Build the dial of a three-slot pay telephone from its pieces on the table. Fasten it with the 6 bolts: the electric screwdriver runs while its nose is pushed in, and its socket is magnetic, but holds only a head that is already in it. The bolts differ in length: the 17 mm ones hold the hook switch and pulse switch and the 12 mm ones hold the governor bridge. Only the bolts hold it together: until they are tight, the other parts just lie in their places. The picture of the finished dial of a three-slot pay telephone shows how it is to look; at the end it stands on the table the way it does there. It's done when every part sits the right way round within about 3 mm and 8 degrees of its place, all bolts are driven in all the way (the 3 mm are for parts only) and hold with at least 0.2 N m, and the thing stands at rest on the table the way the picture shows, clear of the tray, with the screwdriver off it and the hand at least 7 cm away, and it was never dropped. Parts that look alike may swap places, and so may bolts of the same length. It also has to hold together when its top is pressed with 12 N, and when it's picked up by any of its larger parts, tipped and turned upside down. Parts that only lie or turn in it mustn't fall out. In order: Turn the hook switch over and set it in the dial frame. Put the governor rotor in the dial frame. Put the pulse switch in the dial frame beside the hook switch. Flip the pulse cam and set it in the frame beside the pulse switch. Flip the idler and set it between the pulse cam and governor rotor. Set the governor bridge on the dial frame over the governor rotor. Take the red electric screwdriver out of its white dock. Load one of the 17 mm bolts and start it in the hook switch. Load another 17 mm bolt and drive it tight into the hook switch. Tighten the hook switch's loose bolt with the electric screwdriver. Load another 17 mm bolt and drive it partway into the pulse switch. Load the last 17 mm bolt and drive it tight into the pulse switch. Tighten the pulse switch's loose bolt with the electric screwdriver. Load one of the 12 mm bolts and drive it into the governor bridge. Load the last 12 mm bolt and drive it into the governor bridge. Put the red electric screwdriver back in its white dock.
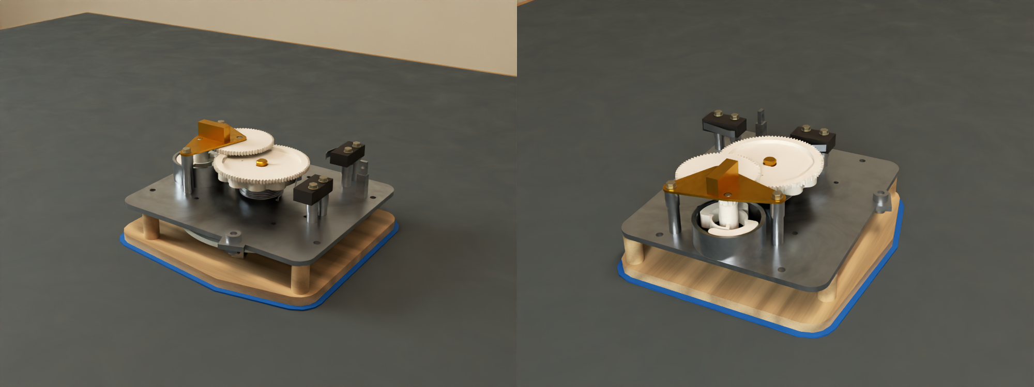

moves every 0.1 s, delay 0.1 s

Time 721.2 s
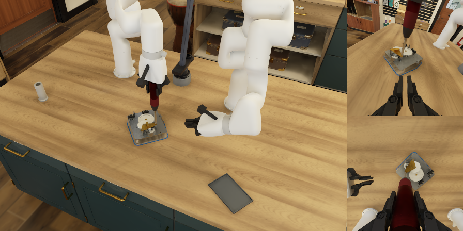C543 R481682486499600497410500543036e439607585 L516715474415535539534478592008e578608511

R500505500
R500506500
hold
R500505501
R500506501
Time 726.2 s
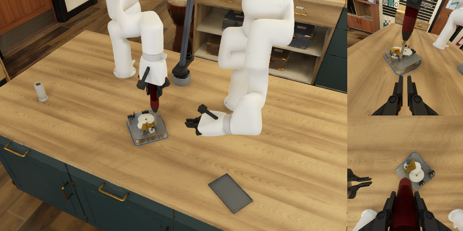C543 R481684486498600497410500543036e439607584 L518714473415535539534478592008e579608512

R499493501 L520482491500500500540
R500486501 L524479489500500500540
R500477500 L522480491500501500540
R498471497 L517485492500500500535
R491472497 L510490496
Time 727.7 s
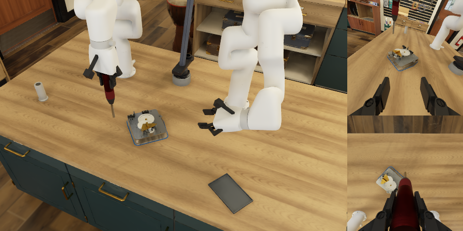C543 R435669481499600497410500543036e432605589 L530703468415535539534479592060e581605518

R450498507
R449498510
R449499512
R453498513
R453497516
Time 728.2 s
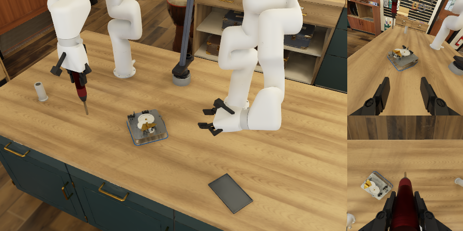C543 R407668486499600497410500543036e428605593 L530703468415535539533479592060e581605518

R450500519
R453500521
R455498523
R455497525
R457498526
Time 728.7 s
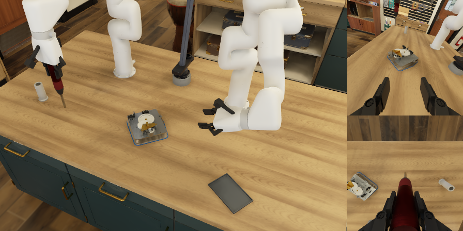C543 R381668498498600497410500543036e426604597 L530703468415535539533479592060e581605518

R456498530
R457498533
R462499534
R464499535
R465499538
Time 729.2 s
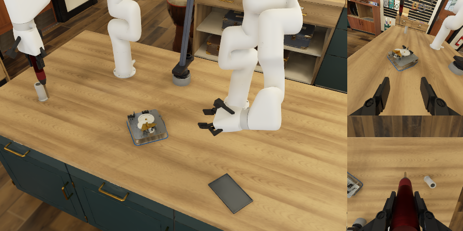C543 R358668515499600497410500543036e425603601 L530703468415535539533479592060e581605518

R467498539
R469498540
R470499542
R473499541
R477500537501500500500
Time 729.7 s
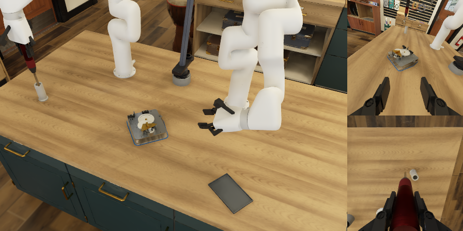C543 R341668538499600497410500543036e425603606 L530703468415535539533479592060e581605518

R482504530
R489507520
R495507510500500500500
R498505503
R500502500
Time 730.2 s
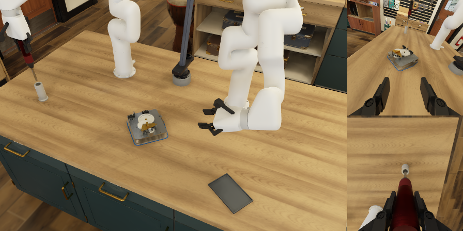C543 R334671550499600498410500543036e425603609 L530703468415535539534479592060e581605518

hold
hold
hold
hold
hold
hold
R500499500
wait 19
R500501500
R500504501
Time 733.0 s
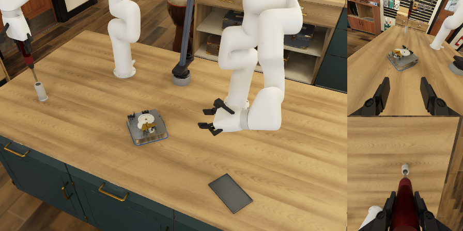C543 R334672550499600498410500543036e425603609 L530703468415535539534479592060e581605518

R500510501
R499515500
R500521501
R500524501
R499526501
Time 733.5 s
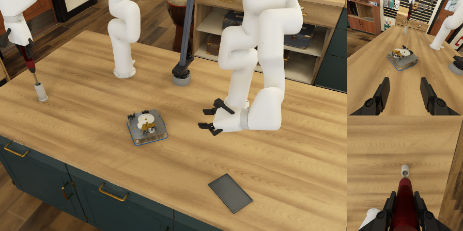C543 R334679550499600498410500543036e424603608 L530703468415535539534479592060e581605518

R499525500
R500521500
R500516500
R500510500
R501508501
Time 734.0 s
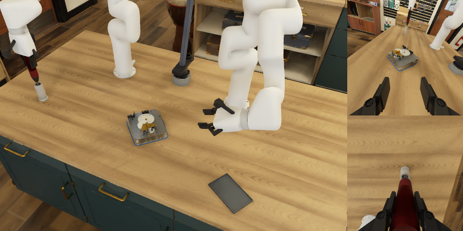C543 R333692550499600498410500543036e422603606 L530703468415535539534479592060e581605518

hold
hold
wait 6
R500499500
R500501500
R500503500
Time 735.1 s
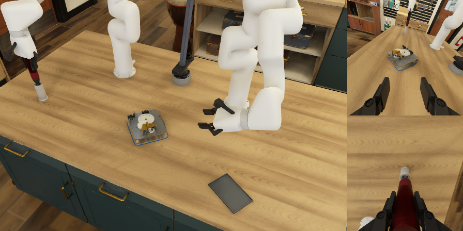C543 R334694550499600498410500543036e422603605 L530703468415535539533479592060e581605518

R500503500
R500502500
R500502500
R500502500
R499502500
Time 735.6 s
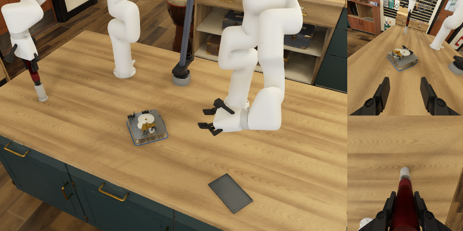C543 R334696550499600498410500543036e422603605 L530703468415535539534479592060e581605518

R499502501
R500503501
R499502501
R499503501
R499502501
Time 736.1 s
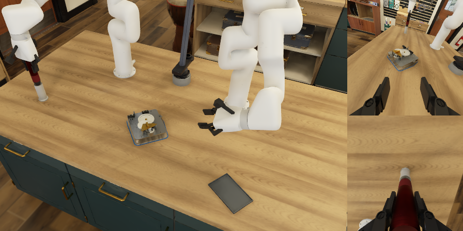C543 R334698550500600497410501543036e421603604 L530703468415535539534479592060e581605518

R500499500
R500498501500500501500
hold
hold
R499499500
R499499500
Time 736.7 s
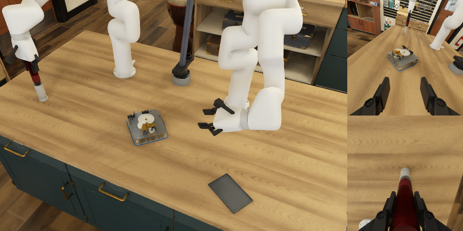C543 R334698550499600497410501543036e421603604 L530703468415535539533479592060e581605518

hold
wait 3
R499500501501500501524
hold
hold
hold
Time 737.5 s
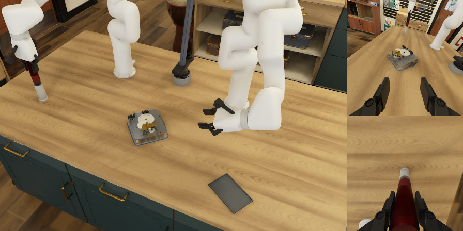C543 R333698551499600498410500544043e421603604 L530703468415535539534479592060e581605518

hold
hold
R501499499
R501495500
R500489500
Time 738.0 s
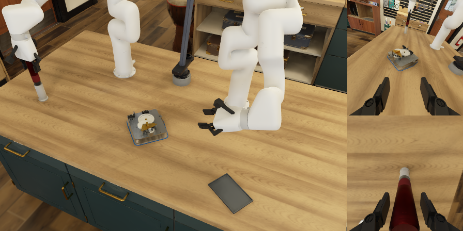C543 R334698550499600498410500543060e421603604 L530703468415535539534479592060e581605518

R499481501
R500476501
R499472501
R499473501
R499473501
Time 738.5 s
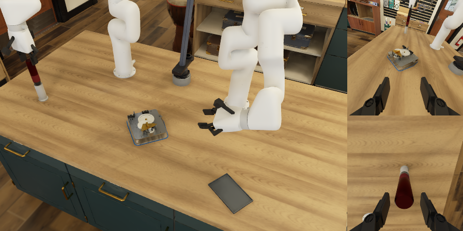C543 R333686551498600498410500543060e423603607 L530703468415535539533479592060e581605518

R500478501
R501485500
R501490500
R501496500
hold
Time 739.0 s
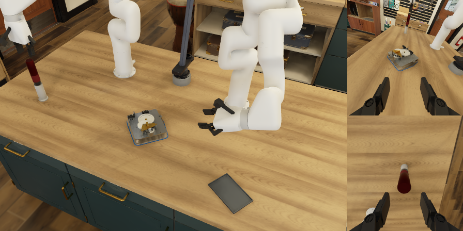C543 R334677551499600498410500543060e425603609 L530703468415535539534479592060e581605518

hold
hold
hold
hold
hold
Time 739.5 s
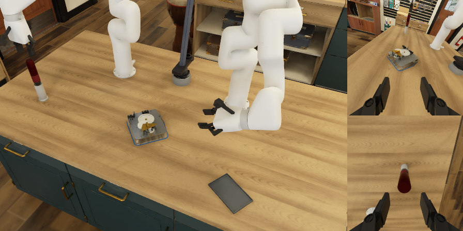C543 R334676551499600498410500543060e425603609 L530703468415535539534479592060e581605518

hold
hold
hold
hold
hold
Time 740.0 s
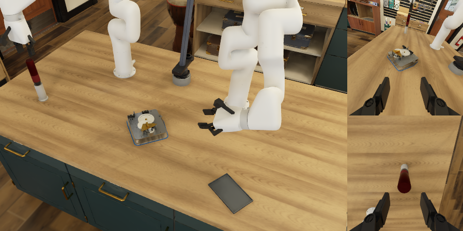C543 R333676551499600498410500543060e425603609 L530703468415535539534479592060e581605518

done
